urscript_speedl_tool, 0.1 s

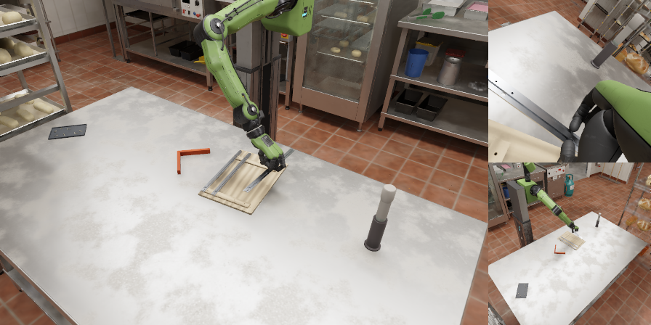R 95 781 1020, 0 100 -3, 78 -1 -63, 7, tips 18 32 106, 18 61 108, 6 45 63, -10 43 55. Base. Camera 845, 0 59 81, 100 0 0

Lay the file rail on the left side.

speedl(in_tool([-0.080, -0.066, 0.005, 0.01, 0.05, -0.43]), a=5)
rq_move(255)
set_thumb([0.000, 0.000, 0.000])
set_index([0.000, 0.000, 0.000])
set_middle([0.000, 0.000, 0.000])
set_ring([0.000, 0.000, 0.000])
set_base([0.000, 0.000, 0.00])
